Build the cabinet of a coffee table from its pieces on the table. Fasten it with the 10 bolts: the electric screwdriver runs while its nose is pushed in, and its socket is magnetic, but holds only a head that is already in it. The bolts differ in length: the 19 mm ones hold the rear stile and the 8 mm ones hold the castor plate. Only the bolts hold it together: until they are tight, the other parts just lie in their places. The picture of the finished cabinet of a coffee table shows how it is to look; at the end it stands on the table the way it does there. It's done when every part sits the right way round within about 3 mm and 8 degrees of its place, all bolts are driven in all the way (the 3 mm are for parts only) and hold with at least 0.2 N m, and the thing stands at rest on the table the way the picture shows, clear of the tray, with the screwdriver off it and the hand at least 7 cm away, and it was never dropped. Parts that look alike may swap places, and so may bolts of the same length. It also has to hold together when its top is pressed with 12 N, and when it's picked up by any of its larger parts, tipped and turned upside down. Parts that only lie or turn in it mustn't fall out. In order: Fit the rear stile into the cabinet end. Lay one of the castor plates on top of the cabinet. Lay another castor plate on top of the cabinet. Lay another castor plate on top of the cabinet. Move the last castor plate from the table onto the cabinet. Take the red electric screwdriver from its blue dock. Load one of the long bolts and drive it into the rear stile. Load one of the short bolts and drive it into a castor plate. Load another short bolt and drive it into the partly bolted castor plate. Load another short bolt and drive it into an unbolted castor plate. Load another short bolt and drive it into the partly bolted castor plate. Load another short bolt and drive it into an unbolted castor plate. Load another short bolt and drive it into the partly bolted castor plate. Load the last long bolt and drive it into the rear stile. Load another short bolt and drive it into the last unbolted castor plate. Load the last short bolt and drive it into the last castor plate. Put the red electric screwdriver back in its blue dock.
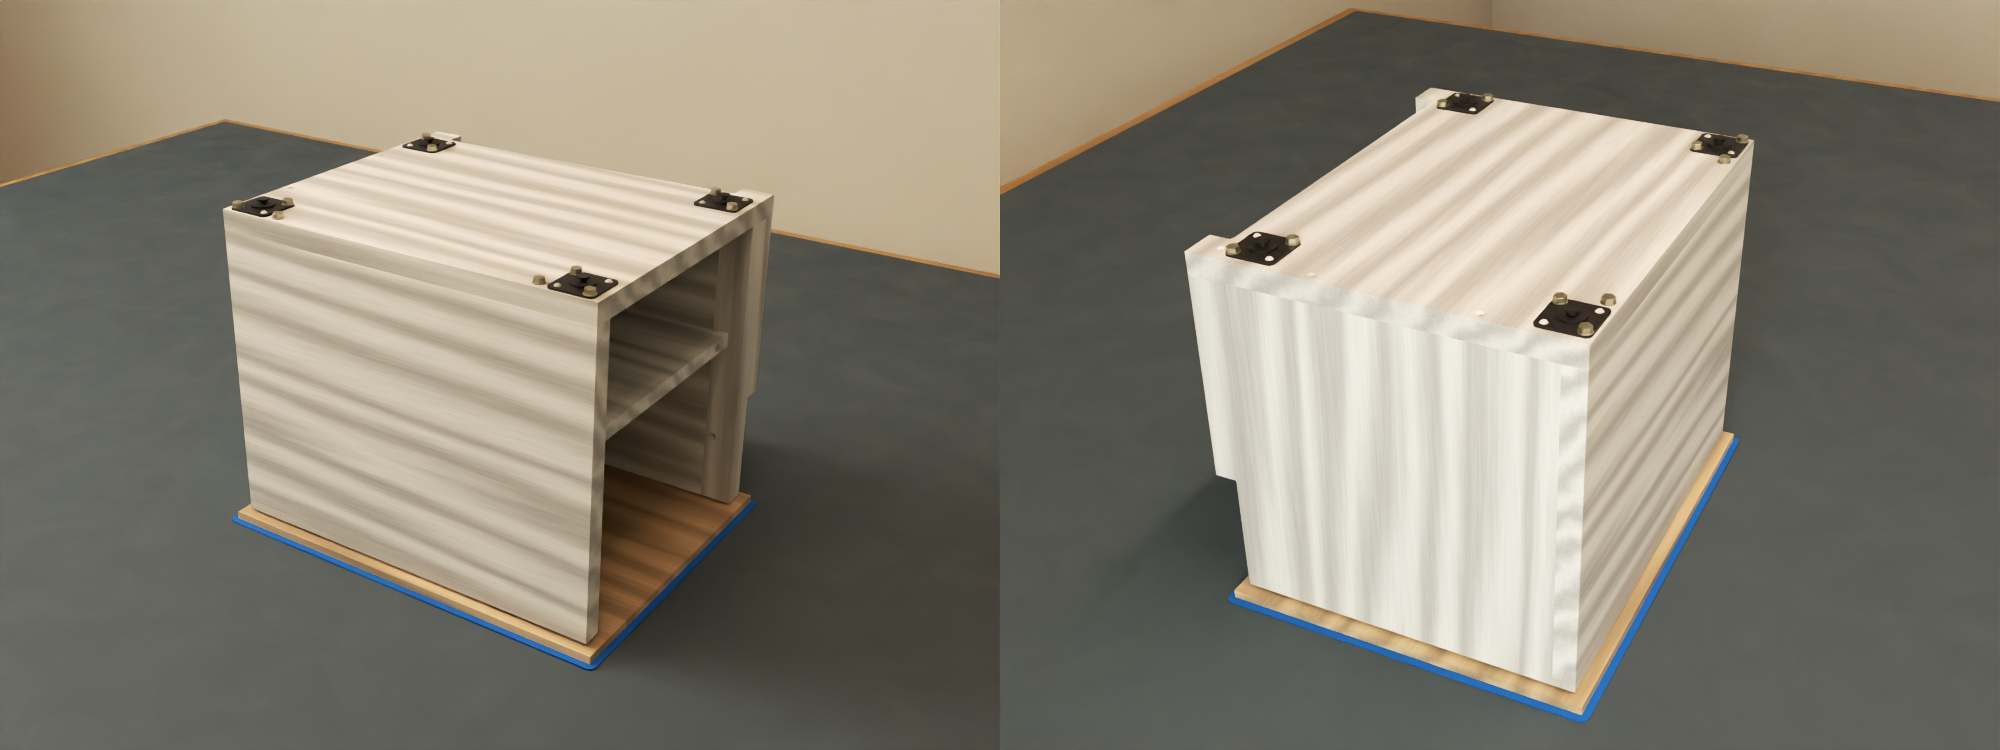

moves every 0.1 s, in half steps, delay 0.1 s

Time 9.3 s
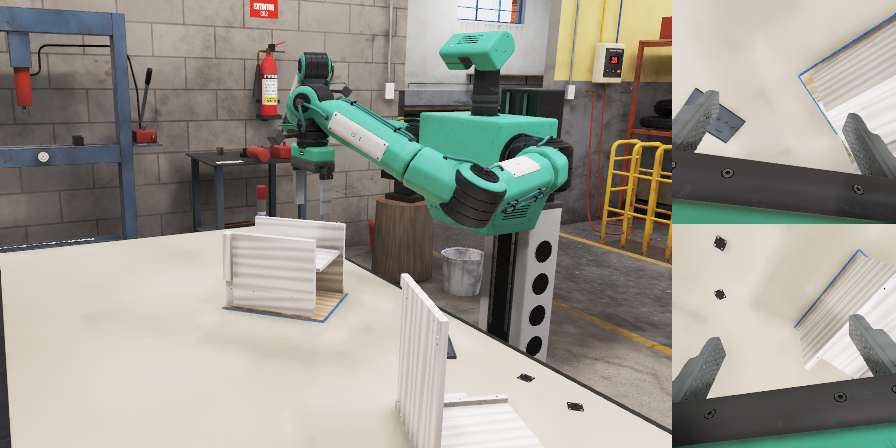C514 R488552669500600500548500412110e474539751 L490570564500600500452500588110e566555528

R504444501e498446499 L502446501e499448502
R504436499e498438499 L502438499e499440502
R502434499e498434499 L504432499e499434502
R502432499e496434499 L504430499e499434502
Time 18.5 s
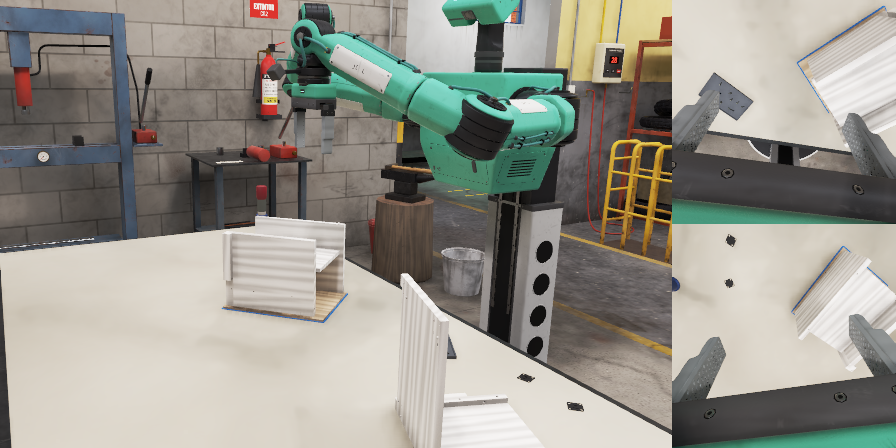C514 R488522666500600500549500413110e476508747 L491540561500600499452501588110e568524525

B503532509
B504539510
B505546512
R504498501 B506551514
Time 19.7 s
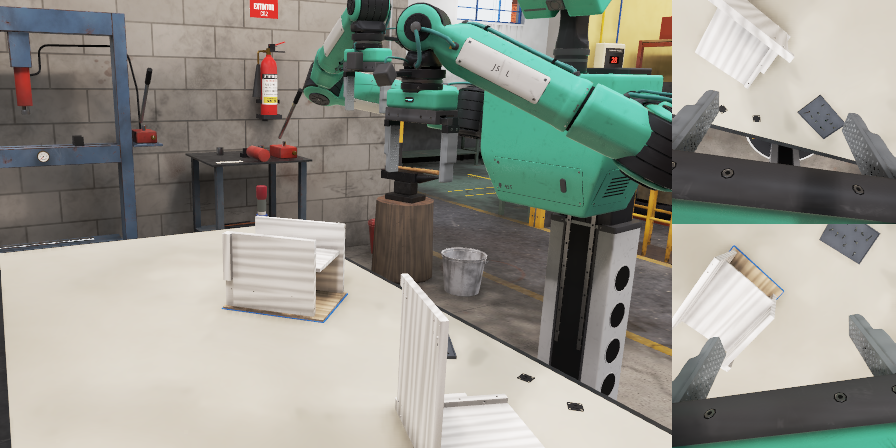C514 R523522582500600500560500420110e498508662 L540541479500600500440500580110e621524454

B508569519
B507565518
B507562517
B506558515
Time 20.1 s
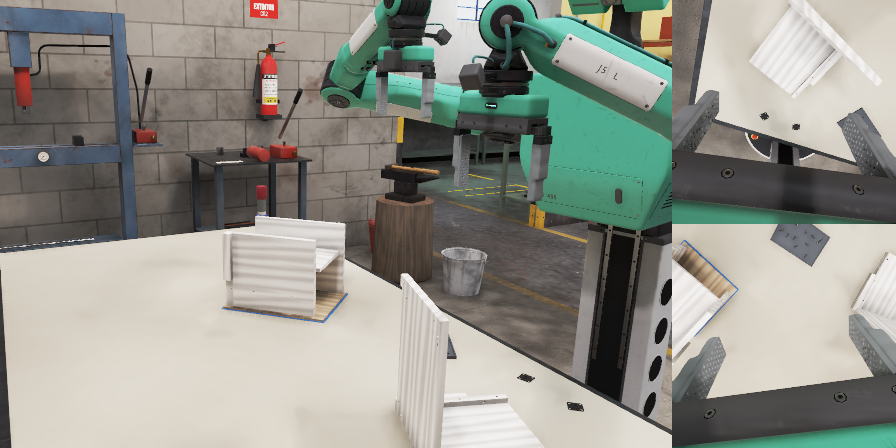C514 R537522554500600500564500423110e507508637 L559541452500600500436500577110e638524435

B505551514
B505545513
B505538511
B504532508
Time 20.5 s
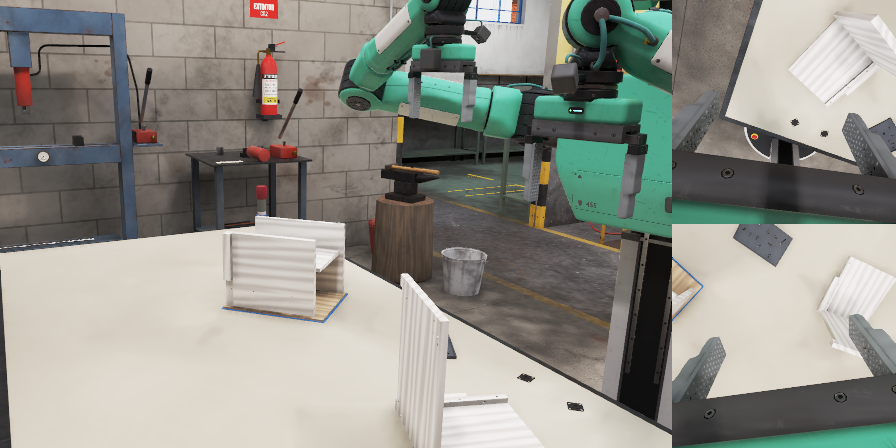C514 R551522532500600500567500426110e518508612 L577541430500600500433500574110e657524415

B502523506
B501515504
B501507502
hold
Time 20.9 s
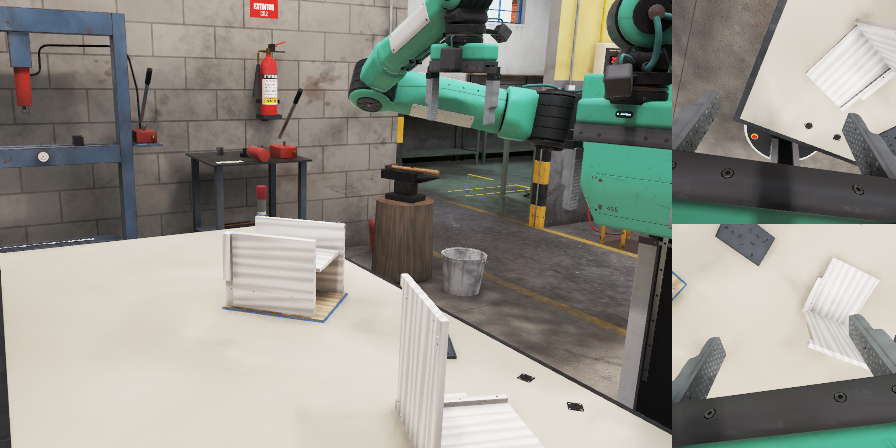C514 R557522522500600500568500427110e523508599 L584541421500600500432500573110e667524406

hold
hold
hold
hold
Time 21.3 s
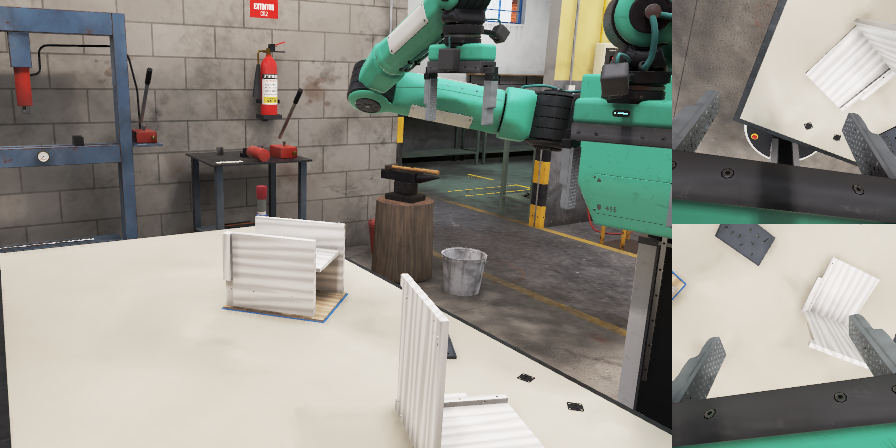C514 R556522523500600500568500427110e523508599 L583541422500600500432500573110e667524406

hold
hold
hold
hold
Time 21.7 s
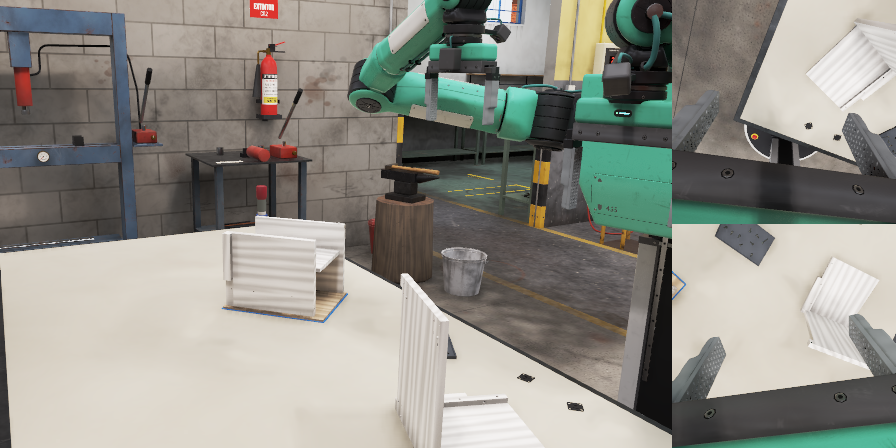C514 R556522523500600500568500427110e523508599 L584541422500600500432500573110e667524406

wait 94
R503500497500504500460
R501506491502510501460e500492494
R497514478504520501460e503480489
R491524465505532503460e505466484
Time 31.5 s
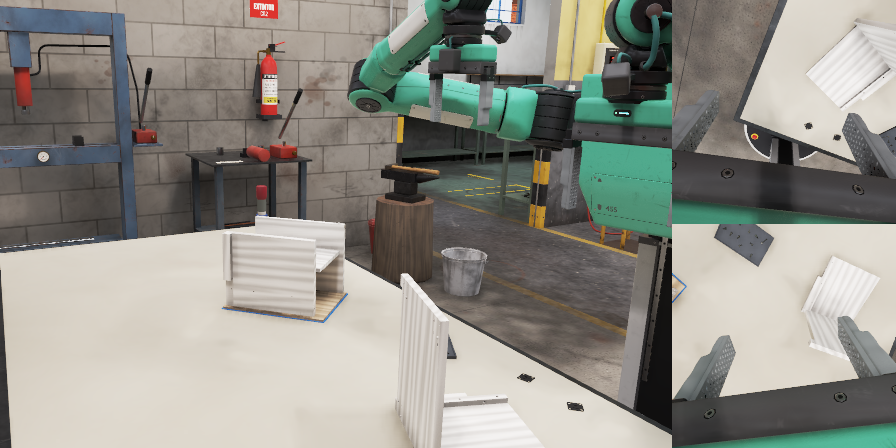C514 R556523521500600501564501423071e523506598 L584541422500600500432500573110e667524406

R487534450507546504475e506454473
R485542438508556506500e511444459
R483546430509564508500e512450442
R481546424509568508500
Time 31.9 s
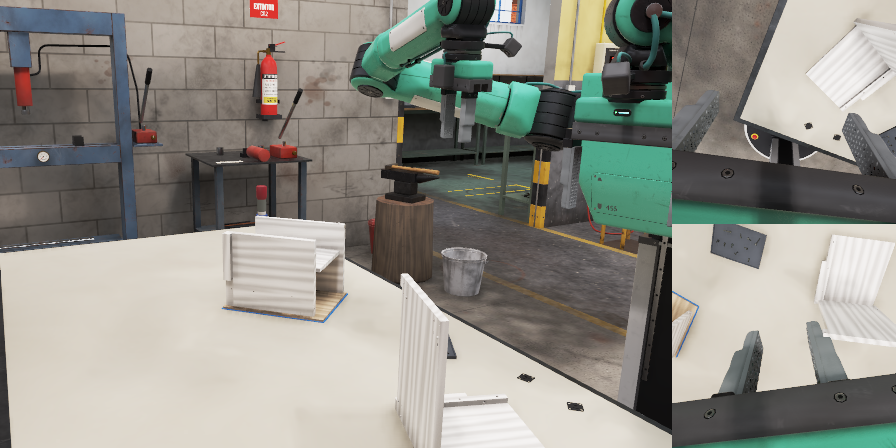C514 R552532510498600508533508406040e526495590 L584541422500600500432500573110e667524406

R482546420509568510500
R482552422510568512500e507498408
R482552422509568514500
R480550422509568514500
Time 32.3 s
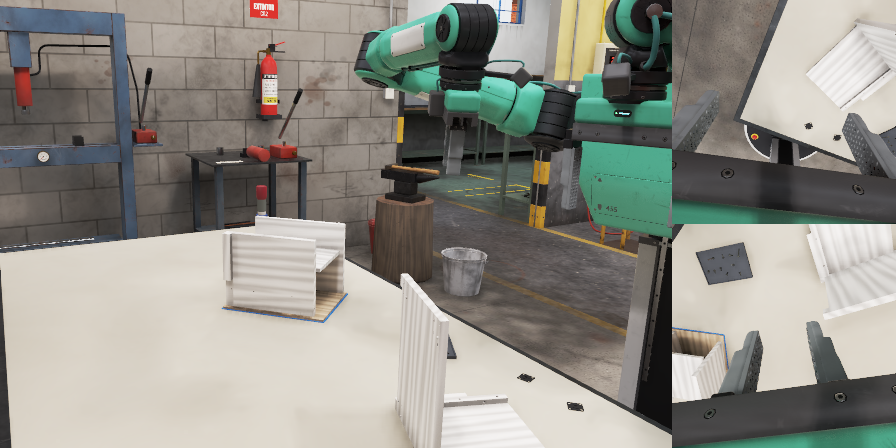C514 R548541495498599516489516402040e527494577 L584541422500600500432500573110e667524406

R481550424509566516500
R480554427508566519500
R480556427508566520500e530516405
R479554423508568520500
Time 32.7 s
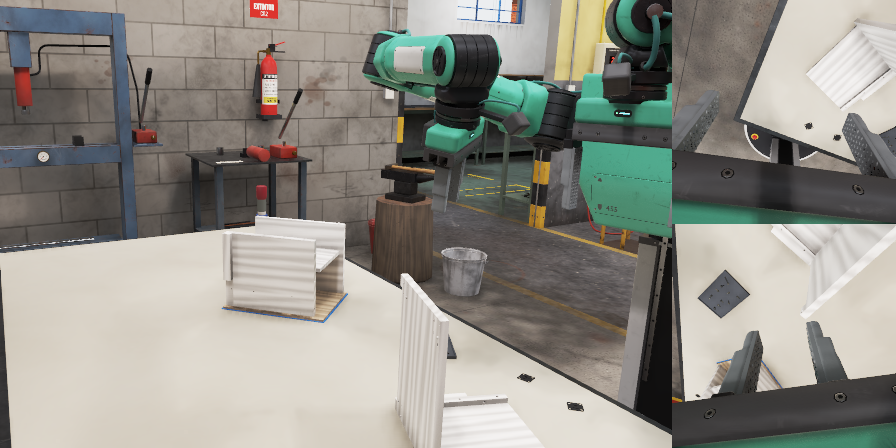C514 R543554477496597526437518425040e532496553 L584541422500600500432500573110e667524406

R480552422507566523500
R483554430507560523500
R484554442505554522500
R487552458503544518500
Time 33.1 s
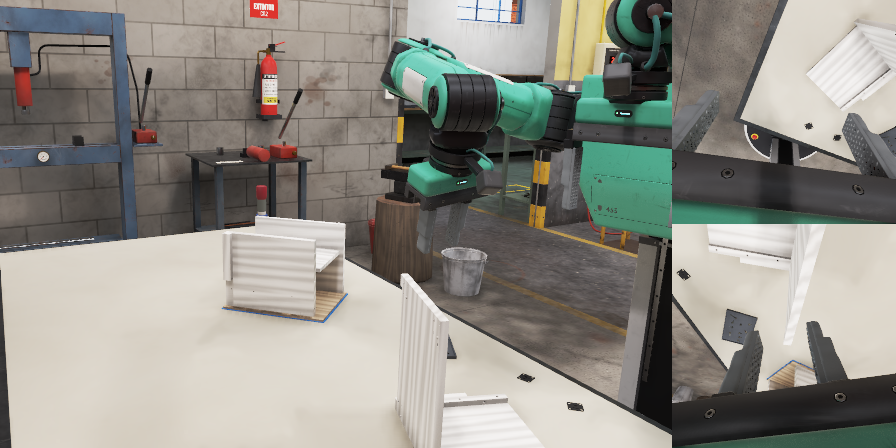C514 R538566461495594534407509463040e541503533 L584541422500600500432500573110e667524406

R490546474502532512500
R496538487500520508500
R498526499502510506500
R501518504
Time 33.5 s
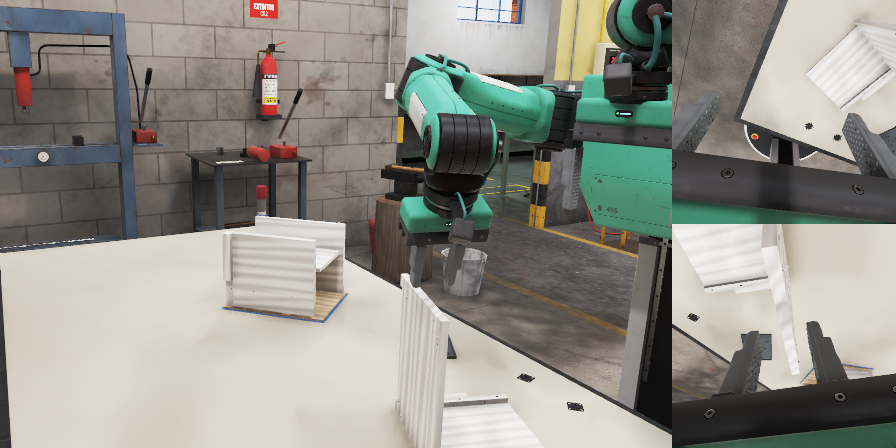C514 R536574455495593537401502483040e544507528 L584541422500600500432500573110e667524406

R502508506
hold
R501498504
hold
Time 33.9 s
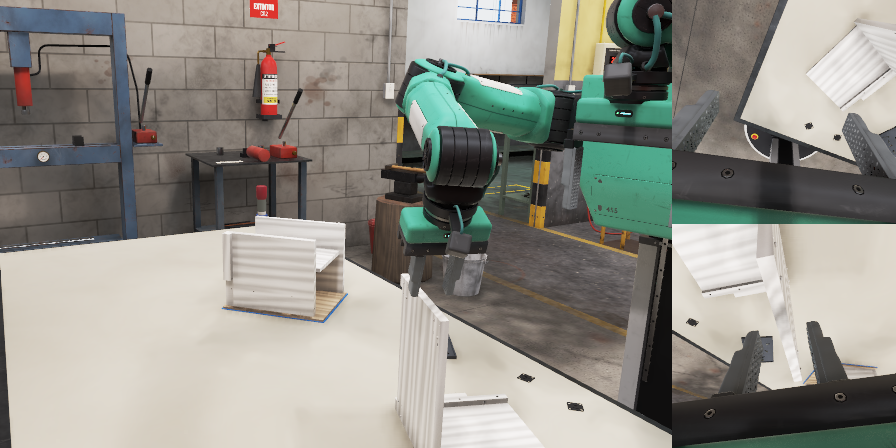C514 R536577456494592538401501484040e544509527 L584541422500600500432500573110e667524406

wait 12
R501500504
R502506506
R500516508
R498530515
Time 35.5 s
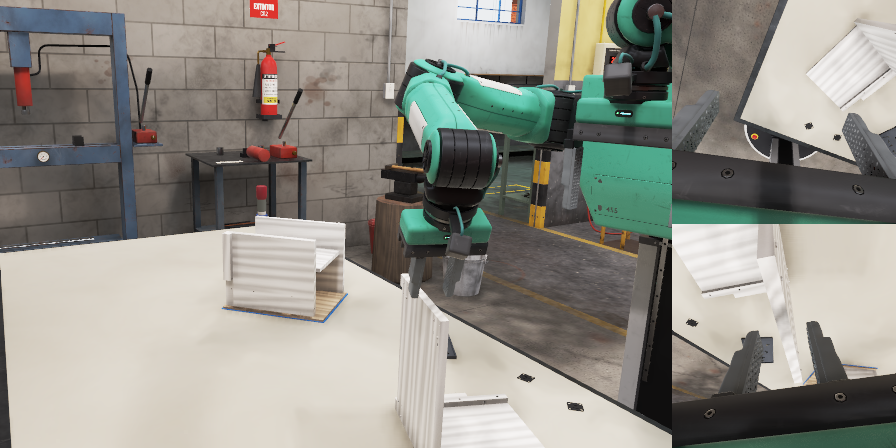C514 R536578456495592538401501484040e544509528 L584541422500600500432500573110e667524406

R496540522
R497548524
R497550524
R499550523
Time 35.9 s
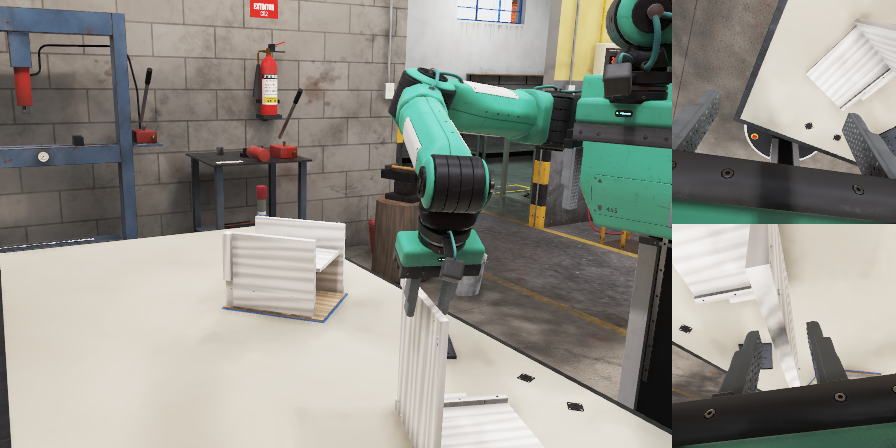C514 R536587460495592538401501484040e541513530 L584541422500600500432500573110e667524406

R499544523498500501489
R499532517
R501516510
R502506506
